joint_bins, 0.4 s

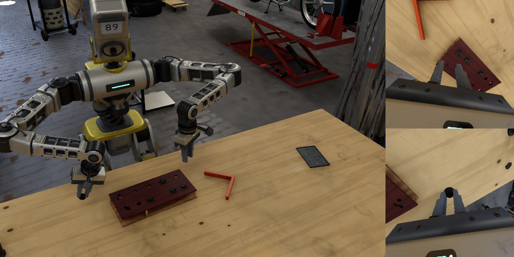R joints 86 50 -100 114 -95 100 74, 351 -252 865, -20 -30 -93, -12 -94 33, 17. L joints 97 43 -99 112 -87 84 100, 404 149 927, 1 0 -100, 53 -85 1, 29. Torso joints 382. Base. Camera 1405 -361 1794, -74 39 -55, 47 88 0

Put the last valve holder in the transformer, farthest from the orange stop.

124 102 146 108 130 110 213 26 130 140 129 133 129 131 121 67 128 128 128 128
